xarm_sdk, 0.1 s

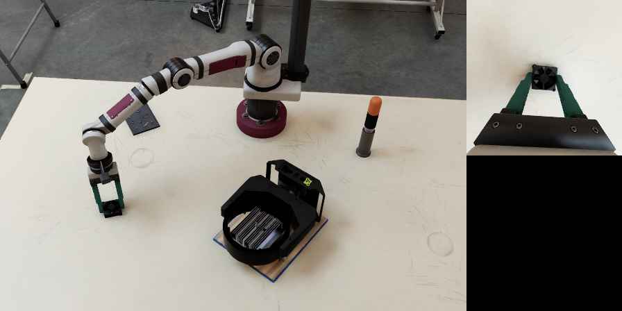R 415 -417 17, 24 9 -97, 34 -94 0, 49. Camera 1338 30 1267, -68 -6 -73, -9 100 0
arm.set_servo_cartesian([414.9, -416.6, 16.7, -180.0, -14.7, 20.1])
arm.set_gripper_position(520)

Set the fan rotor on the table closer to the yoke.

arm.set_servo_cartesian([414.9, -416.5, 18.1, -180.0, -14.7, 20.0])
arm.set_gripper_position(414)
